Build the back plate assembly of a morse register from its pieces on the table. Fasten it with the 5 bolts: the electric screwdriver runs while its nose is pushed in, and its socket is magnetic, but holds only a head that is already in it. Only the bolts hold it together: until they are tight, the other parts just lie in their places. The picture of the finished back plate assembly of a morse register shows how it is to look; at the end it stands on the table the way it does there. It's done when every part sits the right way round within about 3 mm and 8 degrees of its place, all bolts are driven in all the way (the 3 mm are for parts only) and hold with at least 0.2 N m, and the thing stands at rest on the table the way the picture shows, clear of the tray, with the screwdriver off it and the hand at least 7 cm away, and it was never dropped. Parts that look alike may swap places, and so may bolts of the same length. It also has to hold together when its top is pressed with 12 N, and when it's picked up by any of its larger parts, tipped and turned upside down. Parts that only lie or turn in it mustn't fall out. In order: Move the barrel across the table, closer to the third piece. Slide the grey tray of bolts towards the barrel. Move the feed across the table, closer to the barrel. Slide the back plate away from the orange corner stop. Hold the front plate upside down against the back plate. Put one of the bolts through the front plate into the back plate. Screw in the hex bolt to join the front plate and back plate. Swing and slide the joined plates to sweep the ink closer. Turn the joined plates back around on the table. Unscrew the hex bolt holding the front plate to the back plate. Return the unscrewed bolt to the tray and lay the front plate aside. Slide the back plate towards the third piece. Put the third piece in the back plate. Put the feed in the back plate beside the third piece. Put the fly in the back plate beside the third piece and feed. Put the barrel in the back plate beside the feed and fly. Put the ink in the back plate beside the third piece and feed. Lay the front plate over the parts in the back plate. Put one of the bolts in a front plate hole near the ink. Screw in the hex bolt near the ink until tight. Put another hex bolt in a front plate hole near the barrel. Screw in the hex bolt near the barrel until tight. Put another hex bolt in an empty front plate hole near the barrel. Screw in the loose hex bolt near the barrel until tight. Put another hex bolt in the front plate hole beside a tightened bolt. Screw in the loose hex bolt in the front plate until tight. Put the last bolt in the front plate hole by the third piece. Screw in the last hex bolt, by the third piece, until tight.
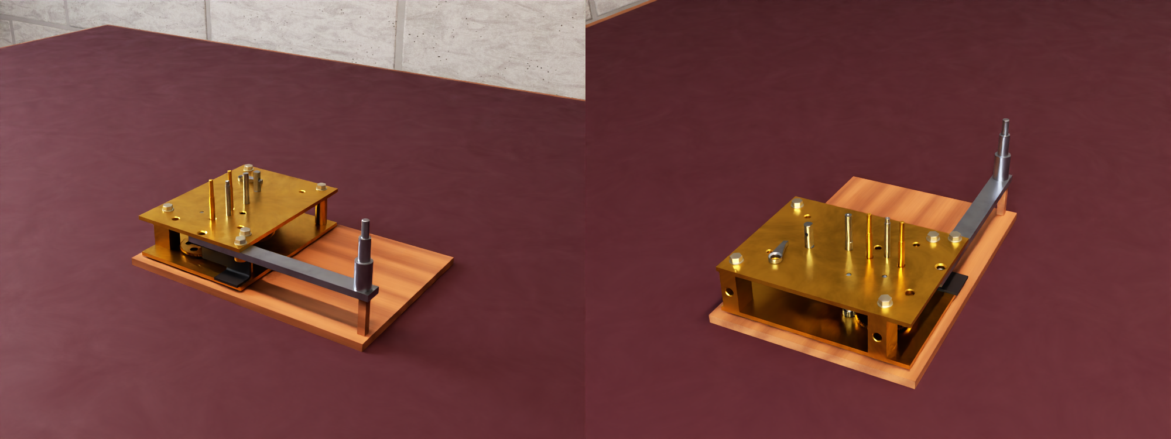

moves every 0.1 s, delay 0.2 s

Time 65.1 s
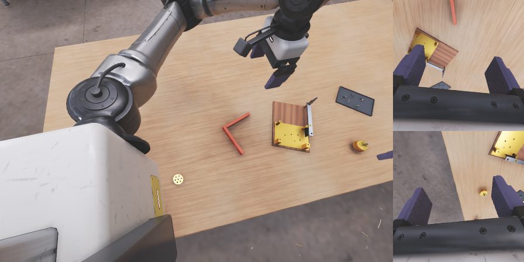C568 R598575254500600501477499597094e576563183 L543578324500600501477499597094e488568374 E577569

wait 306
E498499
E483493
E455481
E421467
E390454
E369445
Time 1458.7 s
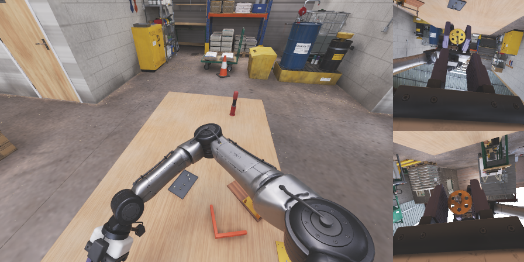C540 R434629259466554423592500460036e509595350 L427616243534553578408499540030e414575127 E434540

R500500500
hold
hold
hold
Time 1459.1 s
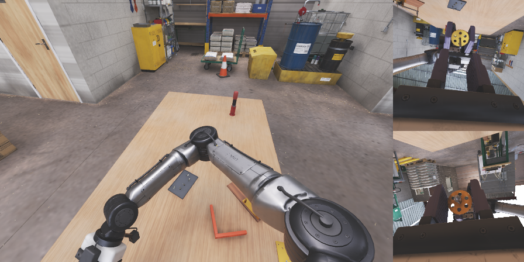C540 R432629257466552422592499460036e506596349 L427616243534553578408499540030e414575127 E434540

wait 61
L500500500500500500482
L502501506
L505502514
L506503519e493497520
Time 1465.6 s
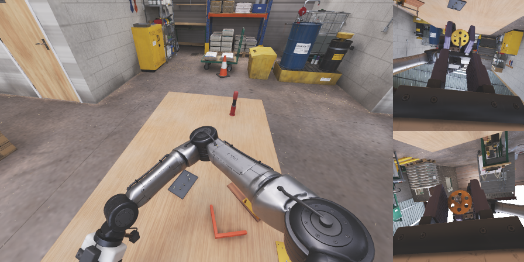C540 R432629257466552422592500460036e506596349 L427616243534553578408499540030e414575127 E434540

Re499497501 L507504519501500499500
L506505515
L505506512500500500500
L504507510e496497513
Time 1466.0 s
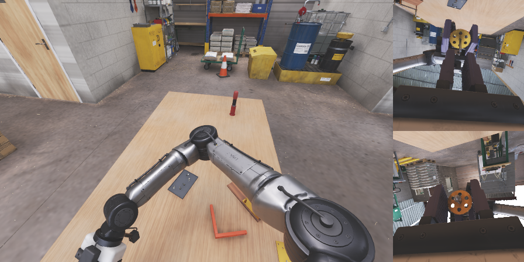C540 R432628257466552422592500460036e506595349 L430617251534552579408500540012e412574134 E434540

L504506509
L503504506
hold
hold
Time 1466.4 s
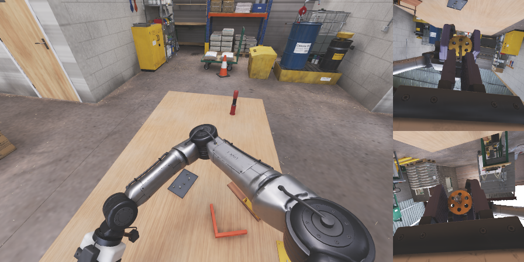C540 R432627257466552422592500460036e506594349 L432619255534552578408500540012e410573140 E434540

L500500500500500500488
hold
hold
hold
hold
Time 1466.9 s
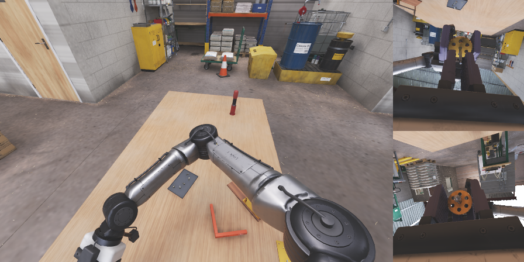C540 R432627257466552422592500460036e506594349 L432619255534552578408500540009e410573140 E434540

hold
R500500500
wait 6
R500500500500500500514
R500500500500500500513
hold
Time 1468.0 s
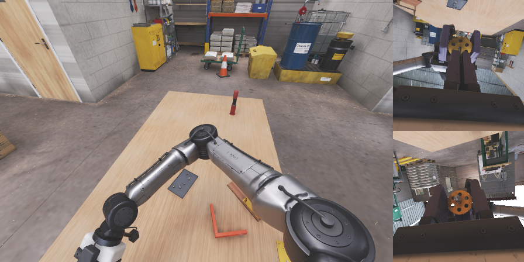C540 R432627257466552422592500460036e506594349 L432619255534552578408500540002e410573140 E434540

hold
hold
hold
hold
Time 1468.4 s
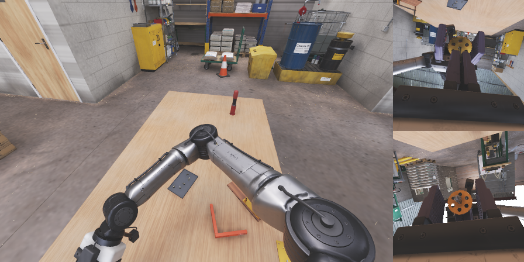C540 R432627257466552422592500460049e506594349 L432619255534552578408500540002e410573140 E434540

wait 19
R502498505 L497496495
R506495513 L494492488
R509493520 L493489483
R511491525502500499500 L492489482499500501500
R513491529506500497500 L491491482495500502500
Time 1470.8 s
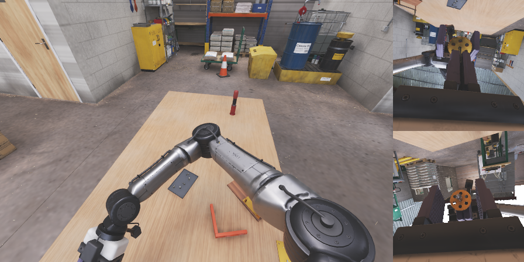C540 R434626260466552422592500460049e508594350 L430617252534552578408500540002e411573138 E434540

R514491533511500495500 L491494482489500504500
R516492537517500493500e516469511 L491498481483501507500e503463500
R519492541523500490500 L490501479478501510500
R520492544526500488500 L490502477474500512500
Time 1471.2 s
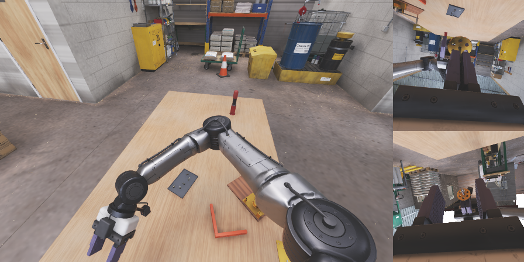C540 R439622273469563429592500460049e517589355 L426613244531562572408500540002e413568131 E434540

R520492545526500488500 L491502476472499512500
R521492544526500488500e508471503 L491502476472500512500e504460520
R521491544527500488500 L490501476473500512500
R519491543526500488500 L490500477474500512500
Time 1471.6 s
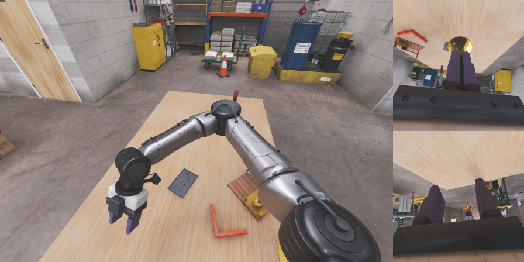C540 R448618292481588457591500460049e523575359 L423614234519588544408500540002e415550135 E434540

R517492540523500489500 L490500478476500511500e506472523
R513493532519500491500 L492499483481500508500
R509495523514500494500 L495498488486500506500
R504498512508500497500 L498499493492500503500
